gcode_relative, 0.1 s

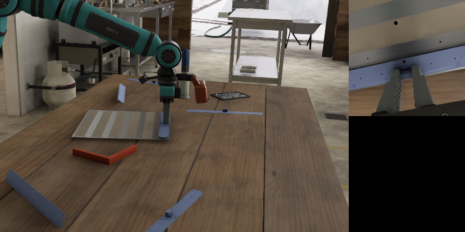R 838 -12 30, 0 0 -100, 4 100 0, 17. Base. Camera 793 -1556 502, 5 96 -29, 100 -4 3

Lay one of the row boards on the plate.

G91 G1 X-0.2 Y0.4 Z-1.1 A0.0 B0.0 C0.0 S0.1
